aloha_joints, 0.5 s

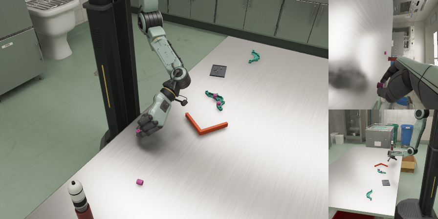R joints 43 3 74 -65 -63 30, 271 -452 802, -68 -37 -63, 44 -90 6, 3, tips 20 41 148, 21 74 149, 9 54 75, -14 51 68. Torso joints 755. Base. Camera 694 -1130 1542, -33 71 -63, 91 41 -1
[0.746, 0.055, 1.292, -1.139, -1.094, 0.517, 0.03, 0.020, 0.041, 0.148, 0.021, 0.074, 0.149, 0.009, 0.054, 0.075, -0.014, 0.051, 0.068, 0.755, 0.000, 0.000, 0.000]

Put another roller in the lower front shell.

[0.833, -0.016, 1.544, -0.729, -0.974, 0.248, 0.00, 0.021, 0.049, 0.146, 0.023, 0.066, 0.148, 0.009, 0.054, 0.075, -0.014, 0.051, 0.067, 0.755, 0.000, 0.000, 0.000]
